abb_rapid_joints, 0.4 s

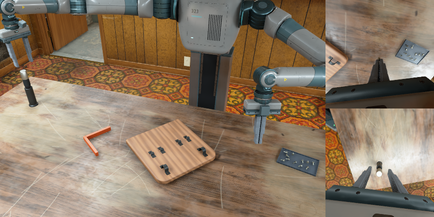R joints 94 75 -82 54 -96 101 -91, 512 -795 261, 0 2 -100, 94 -35 0, 62. L joints 59 58 -69 125 59 -92 81, 535 318 90, 22 8 -97, -32 95 0, 3. Torso joints 694. Base. Camera 1486 259 857, -77 -28 -57, -33 94 -1
T_ROB_R: MoveAbsJ [94.3,75.1,-81.9,54.1,-95.6,100.6,-91.0], vmax, fine, tool0;
T_ROB_R: g_MoveTo 61.5;
T_ROB_L: MoveAbsJ [58.5,57.7,-68.6,124.7,59.4,-92.2,81.2], vmax, fine, tool0;
T_ROB_L: g_MoveTo 2.7;
Set_torso [694.0];
Set_base [0.0,0.0,0.0];

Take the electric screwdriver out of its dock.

T_ROB_R: MoveAbsJ [93.4,74.2,-82.1,47.5,-97.0,98.6,-97.1], vmax, fine, tool0;
T_ROB_L: MoveAbsJ [57.8,51.6,-62.1,113.6,73.4,-98.6,108.5], vmax, fine, tool0;
T_ROB_L: g_MoveTo 0.4;
Set_torso [692.8];
